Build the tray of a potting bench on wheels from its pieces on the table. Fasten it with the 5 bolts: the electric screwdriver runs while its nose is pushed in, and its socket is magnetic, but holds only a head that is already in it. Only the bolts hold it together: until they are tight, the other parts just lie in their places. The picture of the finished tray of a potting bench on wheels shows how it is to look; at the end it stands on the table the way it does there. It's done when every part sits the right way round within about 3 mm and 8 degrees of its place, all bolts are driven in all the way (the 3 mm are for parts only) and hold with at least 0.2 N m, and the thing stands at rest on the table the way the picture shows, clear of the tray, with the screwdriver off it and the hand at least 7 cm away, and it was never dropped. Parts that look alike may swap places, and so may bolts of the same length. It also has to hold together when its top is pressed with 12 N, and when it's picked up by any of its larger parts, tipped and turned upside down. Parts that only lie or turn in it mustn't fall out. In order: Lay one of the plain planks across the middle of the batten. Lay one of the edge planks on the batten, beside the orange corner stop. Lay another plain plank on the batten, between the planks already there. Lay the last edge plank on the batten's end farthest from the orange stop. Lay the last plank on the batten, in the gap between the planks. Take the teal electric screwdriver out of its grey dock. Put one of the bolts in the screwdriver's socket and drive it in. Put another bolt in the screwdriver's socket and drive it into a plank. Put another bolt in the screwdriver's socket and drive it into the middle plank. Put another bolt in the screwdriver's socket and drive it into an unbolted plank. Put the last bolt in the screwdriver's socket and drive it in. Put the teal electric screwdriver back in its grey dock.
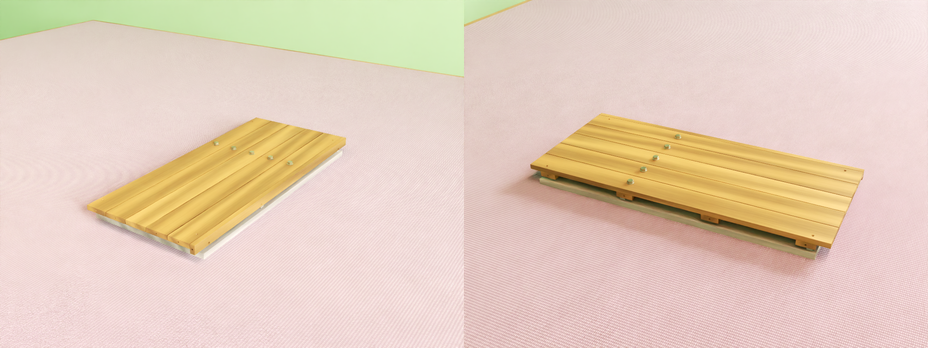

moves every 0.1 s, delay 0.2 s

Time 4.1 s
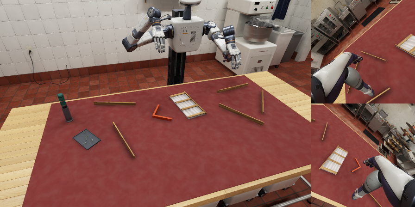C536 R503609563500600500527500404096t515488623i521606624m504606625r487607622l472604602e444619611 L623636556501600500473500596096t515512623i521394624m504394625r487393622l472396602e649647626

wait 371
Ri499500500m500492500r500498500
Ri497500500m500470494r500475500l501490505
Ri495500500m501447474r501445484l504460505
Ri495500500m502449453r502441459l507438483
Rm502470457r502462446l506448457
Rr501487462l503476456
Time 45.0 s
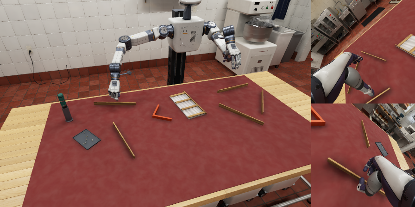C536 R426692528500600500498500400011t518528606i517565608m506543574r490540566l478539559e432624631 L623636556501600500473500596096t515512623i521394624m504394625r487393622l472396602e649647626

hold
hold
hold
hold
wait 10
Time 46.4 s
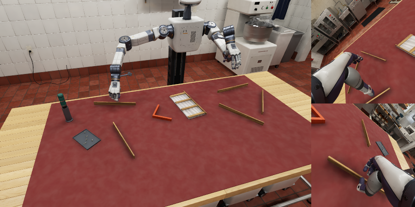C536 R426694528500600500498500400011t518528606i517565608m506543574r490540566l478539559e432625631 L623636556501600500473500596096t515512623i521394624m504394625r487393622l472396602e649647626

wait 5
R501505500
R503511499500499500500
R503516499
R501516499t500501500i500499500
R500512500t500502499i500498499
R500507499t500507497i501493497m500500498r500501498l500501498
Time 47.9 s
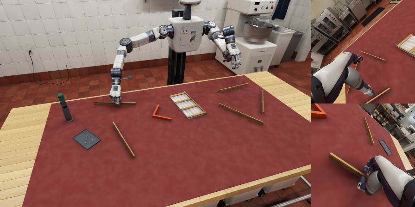C536 R427701527500600500499500400001t518535604i519559605m506543572r490540564l479539558e434629629 L623636556501600500473500596096t515512623i521394624m504394625r487393622l472396602e650647626

R500501494m500500502r500500502l500500503
R500500495t499492504l500500502
R500501497t500490502i499509501m500500502r500500502l500500502
R500504499t500493502i500505501
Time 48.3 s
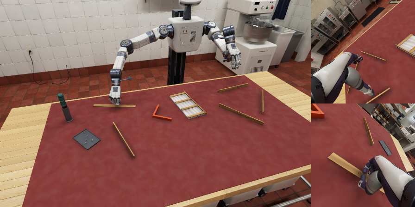C536 R427701524500600500499500400002t518535605i518560607m506543572r490540564l479539558e435631627 L623636556501600500473500596096t515512623i521394624m504394625r487393622l472396602e649647626

R501508501t499488501i499512500
R501509501t499493500i499506500
R501508501t499493499i499508499
R501507500t499496499i499504500
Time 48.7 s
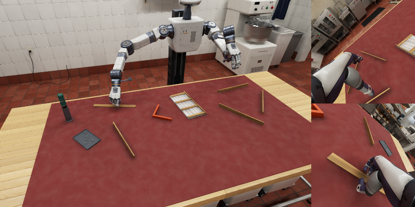C536 R427702524500600500499500400016t517525607i518568608m506543574r490540566l479539560e436632626 L623636556501600500473500596096t515512623i521394624m504394625r487393622l472396602e649647626

R501505500
R500503500t500499500
hold
hold
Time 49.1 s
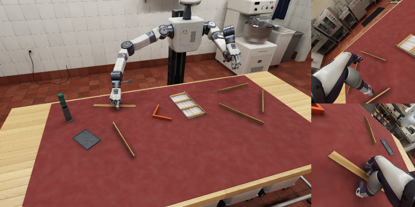C536 R428705524500600500499500400027t516518606i516576608m506543574r490540566l479539560e437634626 L623636556501600500473500596096t515512623i521394624m504394625r487393622l472396602e649647626

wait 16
Ri500499500
R499502500t500502500
R498503500t500504499i500496499m500500499r500500499l500500498
R498504501t500507499i501494499m500500497r500500497
Rt501507499i501493499l501500497
Rt501506499m500500497r500500497
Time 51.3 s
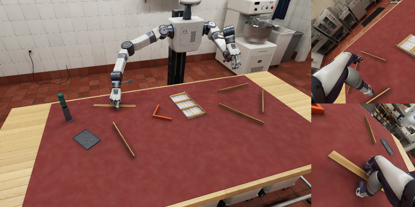C536 R427706524500600500499500400025t516519606i516575607m506543574r490540566l479539559e437634626 L623636556500600500473500596096t515512623i521394624m504394625r487393622l472396602e649647626

Rt501505499i501496499m500500497r500500497l501501498
Ri500497499m500500497l500500498
Rt500504500i500496500m500500497r500500497l500500498
Rt500504500i500496500m500500497r500500497l500500498
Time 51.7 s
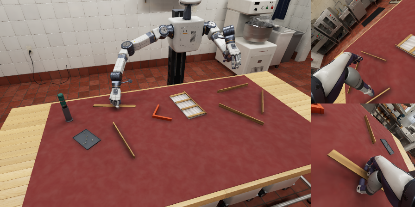C536 R427706524500600500499500400014t517526605i517568606m506543570r491540562l479540556e437634626 L623636556500600500473500596096t515512623i521394624m504394625r487393622l472396602e649647626

Rt501504500i501496500m500500497l500501498
Rt501505499i501495499m500500497r500501498l500501498
Rl500501498
R500500500t501506499i501494499m500501498r499501498
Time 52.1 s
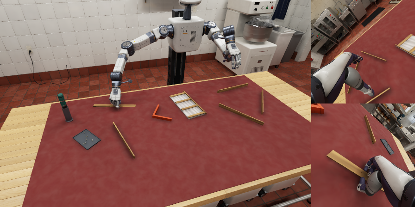C536 R427706524500600500499500400010t517529605i518566606m506543566r491540559l479540554e437634626 L623636556500600500473500596096t515512623i521394624m504394625r487393622l472396602e649647626

R500498500r499501499l500501498
R499494500m500501499
R499489500t501507498i501493498m500501499r500502499
R500484500t500507497
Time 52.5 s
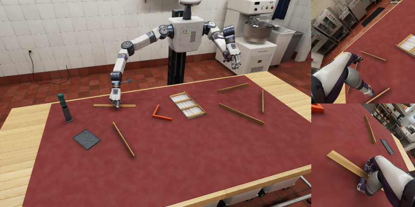C536 R427706524500600500499500400010t517529606i518565607m506544564r490541557l478541552e437634626 L623636556500600500473500596096t515512623i521394624m504394625r487393622l472396602e649647626

R501482500
R501485500
hold
hold
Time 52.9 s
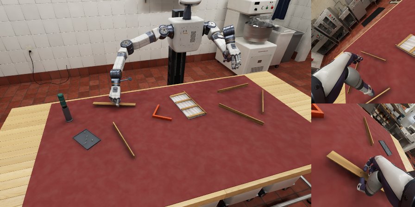C536 R427701524499600500499500400011t518529606i518565608m506545562r490543556l478542551e435631627 L623636556501600500473500596096t515512623i521394624m504394625r487393622l472396602e650647626

hold
hold
hold
Ri501493497
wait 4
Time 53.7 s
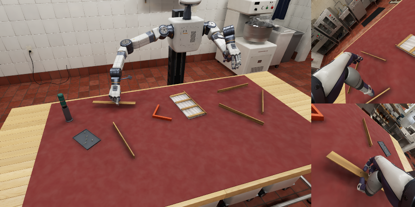C536 R427698524500600500499500400011t517530606i518565608m506545562r490543556l478542551e435630627 L623636556501600500473500596096t515512623i521394624m504394625r487393622l472396602e650647626

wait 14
R500496500
R500487500
R506480500500497500500
R518477500500494499500i501493496
R531480502500489499500
R542485504500486499500
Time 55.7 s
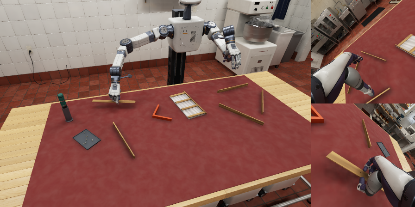C536 R427695524500600500500500400011t517530606i518565608m506545562r490543556l478542551e434628628 L623636556501600500473500596096t515512623i521394624m504394625r487393622l472396602e649647626

R549492505500482500500t501507497
R552497505500478500500
R552500504501475499500
R551501505501473499500
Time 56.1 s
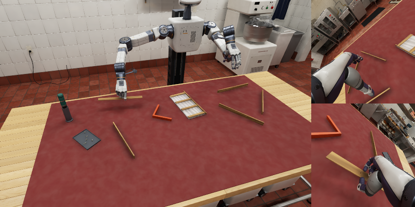C536 R442688525500600500517500402011t517529606i518565607m506545562r490543556l478542551e433626629 L623636556501600500473500596096t515512623i521394624m504394625r487393622l472396602e650647626

R550501505501472498500
R551502505500472499500e511512485
R551502503501471499500
R550502503501471499500
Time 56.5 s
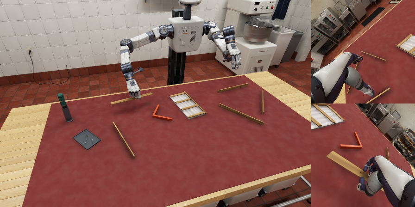C536 R462689527501600501551501414011t518529606i518565607m506545562r490543556l478542551e435630626 L623636556501600500473500596096t515512623i521394624m504394625r487393622l472396602e649647626

R550502504501470499500
R548501504501471499500
R548500504501471499500
R549500504501471500500
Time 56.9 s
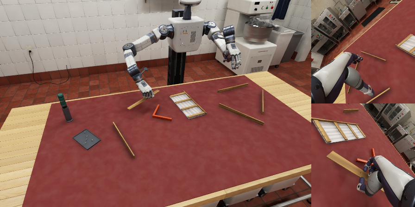C536 R482689529501600502580501440011t518529606i518565607m506545562r490543556l478542551e442636619 L623636556501600500473500596096t515512623i521394624m504394625r487393622l472396602e649647626

R550501505501471500500
R551502505501471500500
R551502506501472500500e535504473
R552500506501473500500
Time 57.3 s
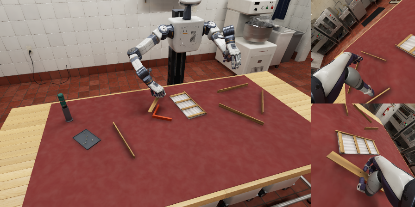C536 R501690530500600504597501476011t518529606i518565607m506545562r490543556l478542551e453641608 L623636556501600500473500596096t515512623i521394624m504394625r487393622l472396602e649647626

R551499505501475500500
R550500504501477500500i500493497
R549502504501480500500
R548504503500483500500
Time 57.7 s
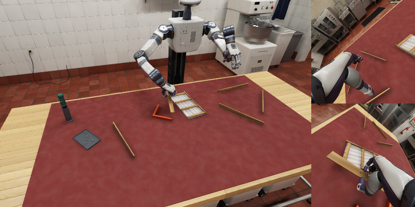C536 R521690532499600505599501513011t518529606i518565607m506545562r490543556l478542551e468643598 L623636556501600500473500596096t515512623i521394624m504394625r487393622l472396602e649647626

R544508503500487500500
R538512503500492500500
R527516502500496500500
R515516501
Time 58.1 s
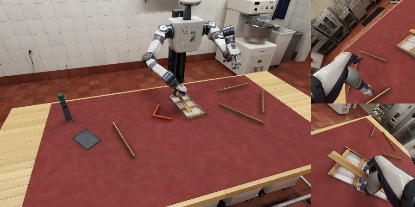C536 R538691533498600505594500534011t518529607i518565607m506545562r490543556l478542551e484643591 L623636556501600500473500596096t515512623i521394624m504394625r487393622l472396602e649647626

R506514501
R501508500500500500500
hold
hold
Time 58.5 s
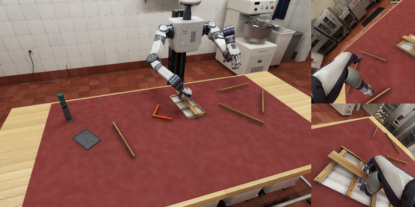C536 R547697534497600505592500540011t518529607i518565607m506545562r490543556l478542551e491646590 L623636556501600500473500596096t515512623i521394624m504394625r487393622l472396602e649647626

Rt500508497
hold
hold
hold
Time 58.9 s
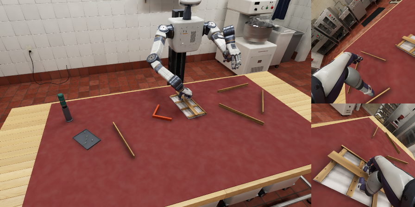C536 R547698534497600505592500540011t518529607i518565607m506545562r490543556l478542551e491646590 L623636556500600500473500596096t515512623i521394624m504394625r487393622l472396602e649647626

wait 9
Rt499508497
hold
hold
hold
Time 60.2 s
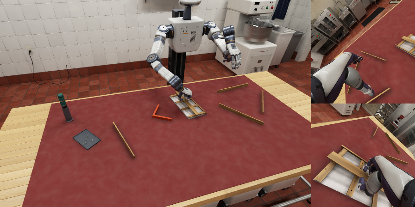C536 R547698534497600505592500540011t517529607i518565607m506545562r490543556l478542551e491646590 L623636556501600500473500596096t515512623i521394624m504394625r487393622l472396602e649647626

hold
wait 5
Rt501508496
hold
hold
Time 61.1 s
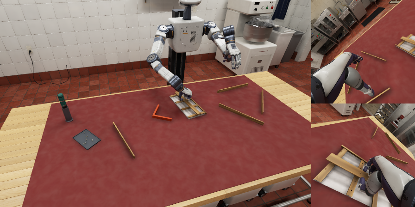C536 R547698534497600505592500540011t516529607i518565607m506545562r490543556l478542551e491646590 L623636556501600500473500596096t515512623i521394624m504394625r487393622l472396602e649647626

hold
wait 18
R500502501500500502500
R500505501500500504500
R501507502500500504500
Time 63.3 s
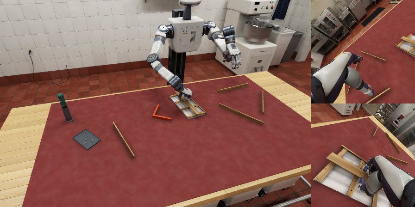C536 R547698534497600505592500540011t517529606i518565607m506545562r490543556l478542551e491646590 L623636556501600500473500596096t515512623i521394624m504394625r487393622l472396602e649647626

R501506501
R501504502
R501503502
R500503501
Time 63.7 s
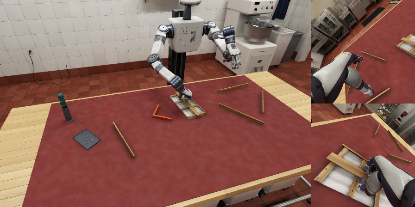C536 R547700534493600505592504540011t517529606i518565607m506545562r490543556l478542551e492646590 L623636556501600500473500596096t515512623i521394624m504394625r487393622l472396602e649647626

R498502498
R498502498
R501502500
Ri501493497
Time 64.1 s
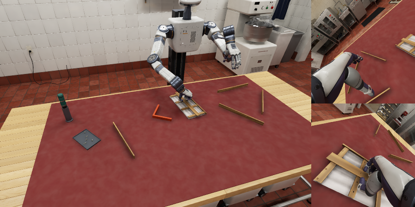C536 R547701535493600505592504540011t517529606i518565607m506545562r490543556l478542551e492647590 L623636556501600500473500596096t515512623i521394624m504394625r487393622l472396602e649647626

R499501501
R498501501
R499501501t501507497
hold
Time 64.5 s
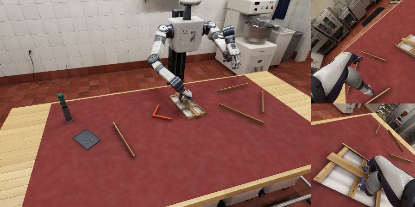C536 R547701534493600505592504540011t517529606i518565607m506545562r490543556l478542551e493647590 L623636556501600500473500596096t515512623i521394624m504394625r487393622l472396602e649647626

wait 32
Rt501505498i501495498
R500501500t500501500i500498500
R501500500t500499500i500501500
Rt500496500i500504500
R500500500
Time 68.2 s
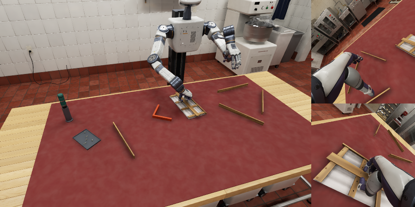C536 R547701534493600505592504540011t517529606i518565607m506545562r490543556l478542551e493647590 L623636556501600500473500596096t515512623i521394624m504394625r487393622l472396602e649647626

Rt500497500m500499502r500499502l500499501
Rt500498500m500499507r500499504l500499503
Rm500499508l501498506
Ri499501500m500499507r500499506l500499504
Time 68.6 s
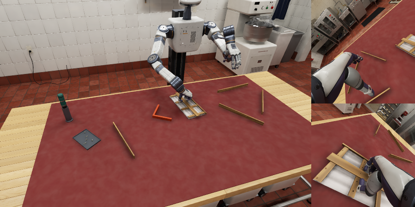C536 R547701534493600505592504540016t517525606i518569607m506545563r490543556l478542551e493647590 L623636556501600500473500596096t515512623i521394624m504394625r487393622l472396602e649647626

Rm500500505r500500504
Rr500501503l500500502
Rm500500502r500500502
hold
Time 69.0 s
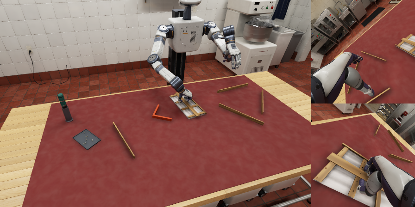C536 R547701534493600505592504540017t517524606i517569607m506543572r490541563l478540556e493647590 L623636556501600500473500596096t515512623i521394624m504394625r487393622l472396602e649647626

Rl500500502
Rr500499501
hold
Rr500499501
Rl501499501
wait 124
R500494500e497494498
R501487499
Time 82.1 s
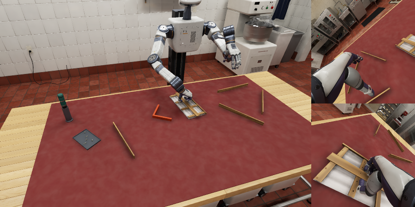C536 R547701534493600505592504540017t517524606i517570607m506543574r490540566l479539560e493647590 L623636556501600500473500596096t515512623i521394624m504394625r487393622l472396602e649647626

R503478498500503500500
R508475497500505500500t501504500i501496500
R514476493499510499500t500502500i500498500l500500499
R521480490499515499500t500505499i500496499m500500498r500501498l500500498
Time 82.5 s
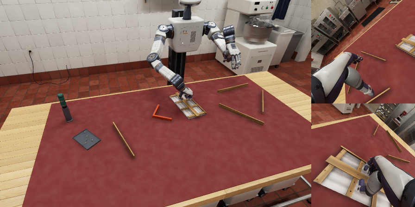C536 R548696534493600505593504538017t517524606i517570607m506543574r490540566l479539560e492644589 L623636556501600500473500596096t515512623i521394624m504394625r487393622l472396602e649647626

R527485487499520499500t501507498i501494498m500500497r500500497l501500497
R532487485499524499500t501506498i501494498m500500497r500500497
R534493483498528499500t501505499m500500497r500500497l501501497
R535496482497530499500t499496502i499503502m500500502r500500502l500500502
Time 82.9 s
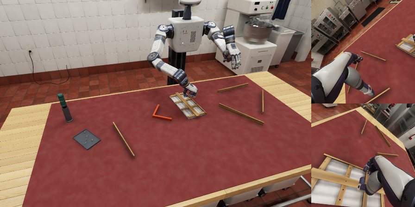C536 R555689530495600505598504521010t517529605i518565607m506543572r490540564l479539558e493642588 L623636556501600500473500596096t515512623i521394624m504394625r487393622l472396602e649647626

R535498482497531499500t499495502m500500502l500500502
R536498481497531499500m500500503
R536498481497529499500m500500502r500500502l500500502
R535499481497526499500e522494496
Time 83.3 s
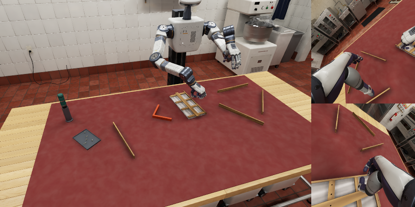C536 R570686522498600504597503477010t517529606i517565608m507543572r490540565l479539558e497643587 L623636556501600500473500596096t515512623i521394624m504394625r487393622l472396602e649647626

R533499482497522500500l500500501
R531498484498518500500
R526499487499513500500
R520499490499509500500
